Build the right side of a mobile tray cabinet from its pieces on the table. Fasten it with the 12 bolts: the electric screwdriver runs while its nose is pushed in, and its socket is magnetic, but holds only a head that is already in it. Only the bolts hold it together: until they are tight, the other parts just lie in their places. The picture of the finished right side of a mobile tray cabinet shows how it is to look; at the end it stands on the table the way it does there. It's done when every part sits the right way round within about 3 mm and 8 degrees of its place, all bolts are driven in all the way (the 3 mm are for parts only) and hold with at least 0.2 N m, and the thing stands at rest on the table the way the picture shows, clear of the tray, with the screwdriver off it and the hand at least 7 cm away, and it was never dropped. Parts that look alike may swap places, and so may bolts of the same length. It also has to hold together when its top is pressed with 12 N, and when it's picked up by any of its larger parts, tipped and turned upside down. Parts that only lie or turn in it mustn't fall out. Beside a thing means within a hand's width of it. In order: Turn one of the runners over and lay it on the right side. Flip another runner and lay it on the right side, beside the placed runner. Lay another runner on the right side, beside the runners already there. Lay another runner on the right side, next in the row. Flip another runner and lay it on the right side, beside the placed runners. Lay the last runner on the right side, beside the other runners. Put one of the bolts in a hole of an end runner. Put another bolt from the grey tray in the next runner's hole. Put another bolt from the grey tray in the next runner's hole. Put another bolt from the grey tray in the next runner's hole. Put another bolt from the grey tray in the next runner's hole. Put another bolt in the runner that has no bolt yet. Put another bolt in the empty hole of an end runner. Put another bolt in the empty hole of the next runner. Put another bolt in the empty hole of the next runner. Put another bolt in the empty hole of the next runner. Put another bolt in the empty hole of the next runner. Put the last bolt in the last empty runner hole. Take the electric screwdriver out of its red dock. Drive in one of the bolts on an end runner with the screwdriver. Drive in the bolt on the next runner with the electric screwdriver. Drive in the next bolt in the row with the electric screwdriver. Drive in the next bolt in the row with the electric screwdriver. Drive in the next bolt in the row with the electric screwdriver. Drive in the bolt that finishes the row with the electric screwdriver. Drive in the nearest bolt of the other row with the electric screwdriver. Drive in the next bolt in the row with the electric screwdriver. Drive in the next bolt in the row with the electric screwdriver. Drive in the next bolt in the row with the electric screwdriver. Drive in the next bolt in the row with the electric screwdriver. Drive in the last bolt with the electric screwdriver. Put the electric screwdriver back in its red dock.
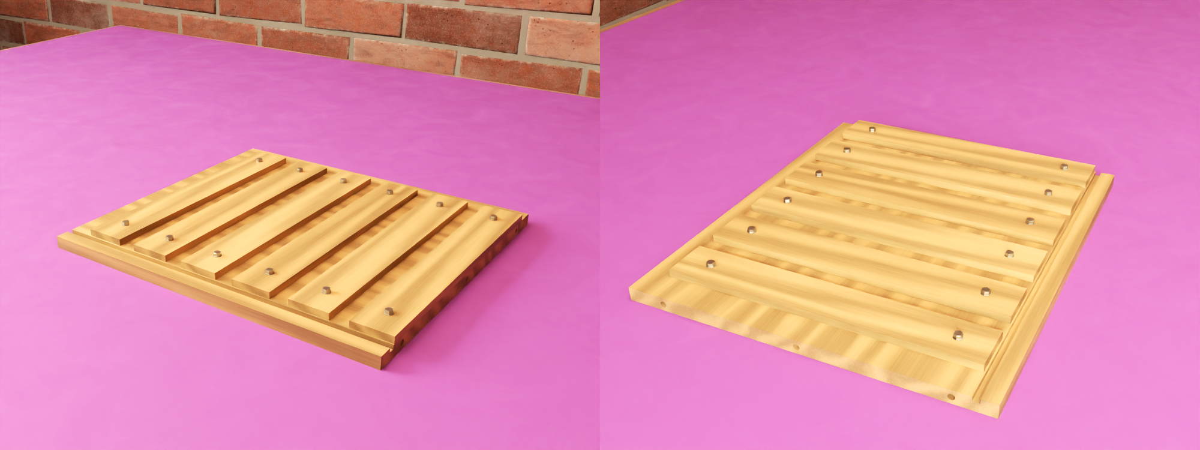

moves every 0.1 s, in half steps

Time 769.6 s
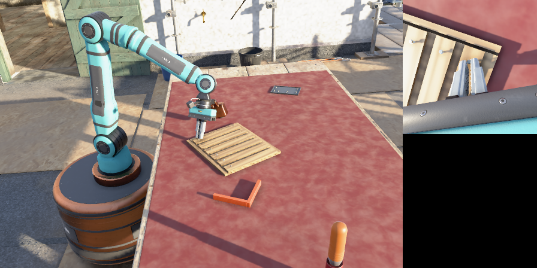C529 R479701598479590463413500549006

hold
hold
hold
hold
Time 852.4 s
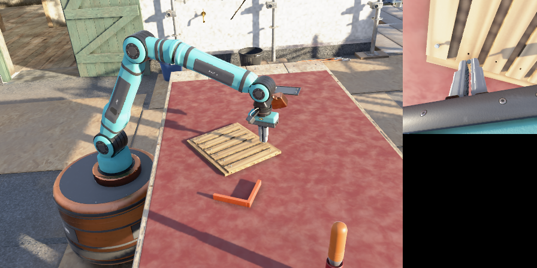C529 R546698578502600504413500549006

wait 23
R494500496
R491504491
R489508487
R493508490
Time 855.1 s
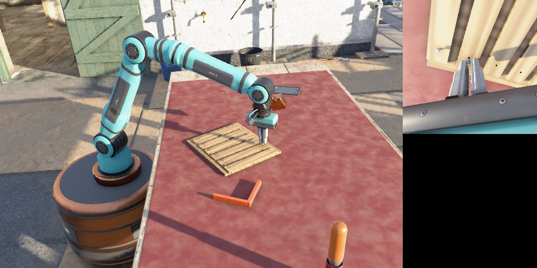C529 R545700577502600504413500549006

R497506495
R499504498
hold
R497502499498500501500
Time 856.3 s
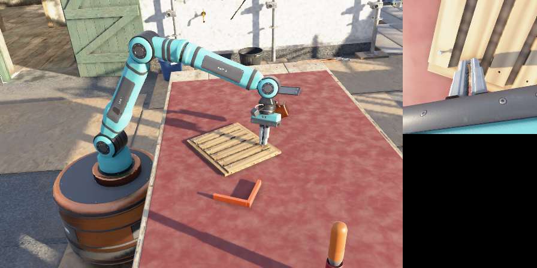C529 R545701576484595473413500549006

R502500504469500515500
R499500503482500509500
R499498503
hold
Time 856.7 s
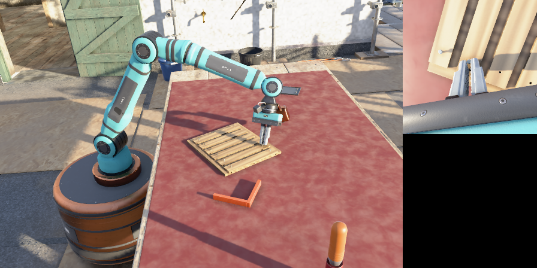C529 R546702577479591463413500550006

hold
hold
hold
hold
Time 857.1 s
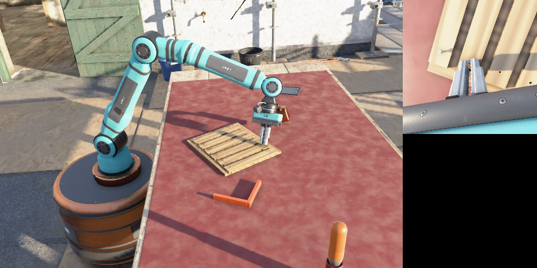C529 R546702577479591463413500550006

hold
hold
hold
hold
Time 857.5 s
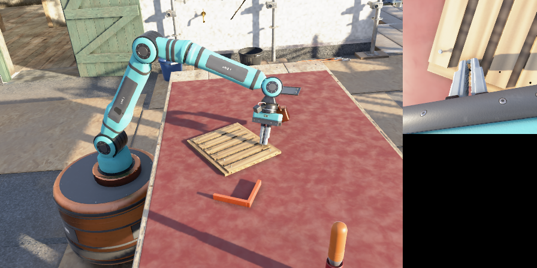C529 R546702577479591463413500550006

hold
hold
hold
hold
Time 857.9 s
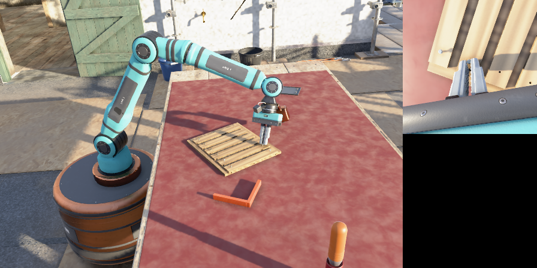C529 R546701577479591463413500550006

hold
hold
hold
hold
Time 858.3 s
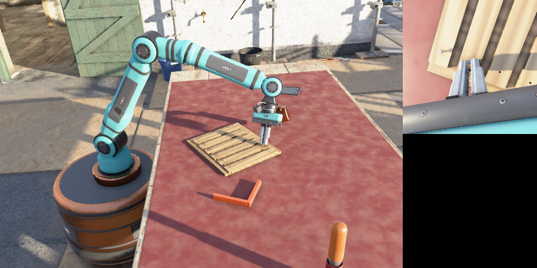C529 R546701577479591463413500550006

hold
hold
hold
hold
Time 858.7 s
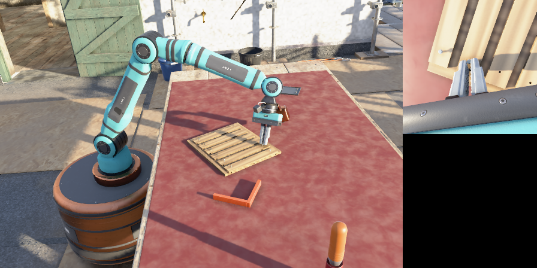C529 R546701577479591463413500550006

hold
hold
hold
hold
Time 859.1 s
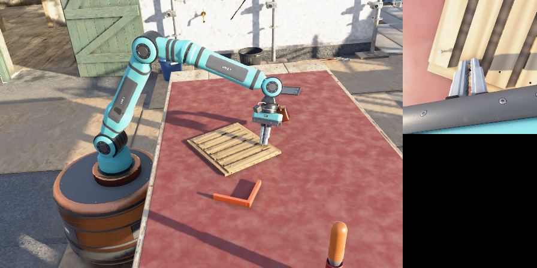C529 R546701577479591463413500550006

hold
hold
hold
hold
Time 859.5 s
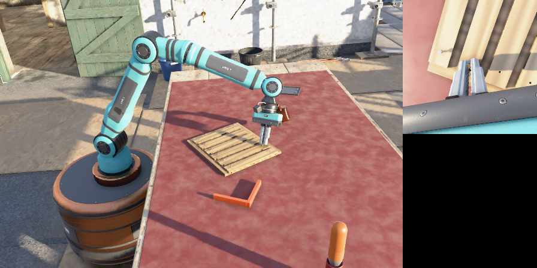C529 R546701577479591463413500550006

hold
hold
hold
hold
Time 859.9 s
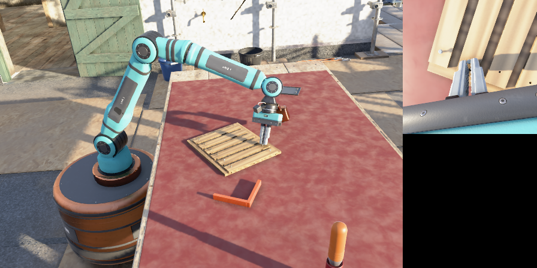C529 R546701577479591463413500550006

hold
hold
hold
hold
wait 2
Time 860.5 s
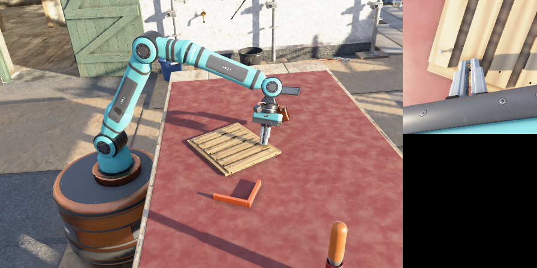C529 R546701577479591463413500550006

R499496503500500500515
R499496503500500500503
R498496501500500500503
hold
